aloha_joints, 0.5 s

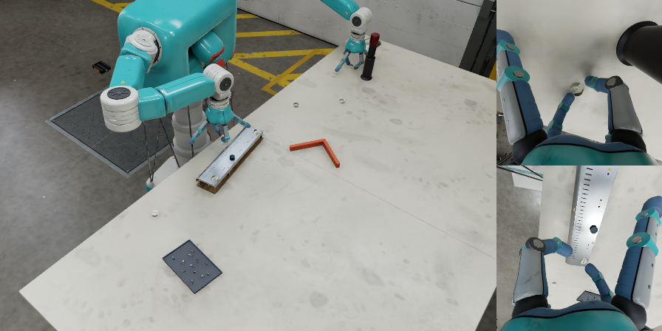R joints 72 80 -64 134 -87 85 -73, 340 -282 139, 0 0 -100, 81 -59 0, 30, tips 0 -22 111, 95 0 110, 0 22 111, -96 0 108. L joints 62 72 -74 69 -86 72 -15, 506 519 14, 0 0 -100, 91 -41 -1, 27, tips 0 20 123, 96 0 109, 0 -20 123, -94 0 111. Torso joints 375. Base. Camera 953 -1206 1091, -35 63 -70, 87 49 0
[1.078, 1.257, -1.283, 1.207, -1.496, 1.252, -0.254, 0.21, 0.000, 0.020, 0.123, 0.096, 0.000, 0.109, 0.000, -0.020, 0.123, -0.094, 0.000, 0.111, 1.252, 1.388, -1.122, 2.338, -1.511, 1.487, -1.281, 0.24, 0.000, -0.022, 0.111, 0.095, 0.000, 0.110, 0.000, 0.022, 0.111, -0.096, 0.000, 0.108, 0.375, 0.000, 0.000, 0.000]

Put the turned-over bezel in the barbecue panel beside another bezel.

[1.082, 1.255, -1.282, 1.204, -1.497, 1.256, -0.254, 0.24, 0.000, 0.022, 0.123, 0.095, 0.000, 0.109, 0.000, -0.022, 0.123, -0.097, 0.000, 0.108, 1.252, 1.388, -1.122, 2.339, -1.511, 1.487, -1.281, 0.23, 0.000, -0.021, 0.111, 0.096, 0.000, 0.109, 0.000, 0.022, 0.111, -0.096, 0.000, 0.108, 0.375, 0.000, 0.000, 0.000]
